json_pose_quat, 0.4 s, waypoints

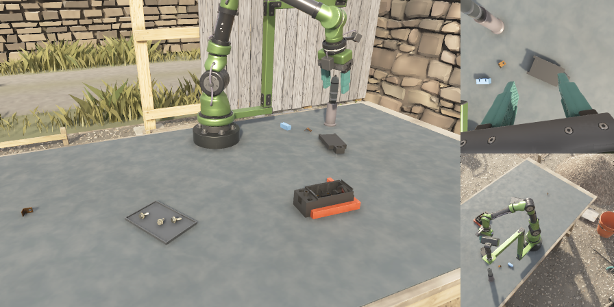R 204 343 209, -13 27 -95, 96 29 -5, 60. Camera 1104 -386 493, -84 33 -43, 37 93 -1
{"arm": {"position": [0.204, 0.343, 0.209], "rotation": [0.135, -0.591, -0.792, -0.072], "gripper": 0.060}}

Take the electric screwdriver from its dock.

{"arm": {"position": [0.076, 0.446, 0.236], "rotation": [0.182, -0.528, -0.822, -0.108]}}
